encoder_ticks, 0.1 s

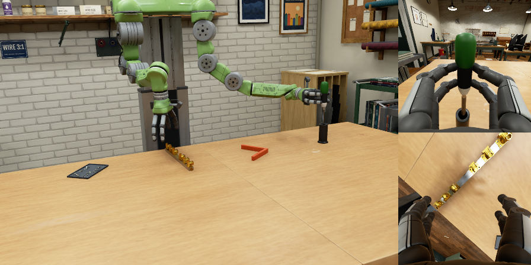R joints -3 -23 90 32 53 -132 93, 468 -156 885, -9 8 -99, 75 -65 -12, 126, tips 19 -71 147, 18 71 147, -18 71 147, -18 -71 147. L joints 57 4 37 43 113 -68 12, 575 578 973, 100 0 1, 0 -100 0, 22, tips 19 19 145, 18 -19 145, -18 -19 145, -18 19 145. Torso joints 723. Base. Camera 1856 -530 1242, -91 34 -25, 36 93 -5
2016,1784,3074,2416,2651,551,3107,126,19,-71,147,18,71,147,-18,71,147,-18,-71,147,2702,2095,2471,2539,3329,1277,2183,22,19,19,145,18,-19,145,-18,-19,145,-18,19,145,723,0,0,2048

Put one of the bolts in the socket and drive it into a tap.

2016,1783,3074,2417,2651,552,3106,125,19,-71,147,18,71,146,-18,71,147,-18,-71,147,2702,2077,2504,2562,3309,1278,2225,8,19,-11,128,18,25,118,-18,25,118,-18,-25,117,723,0,0,2048
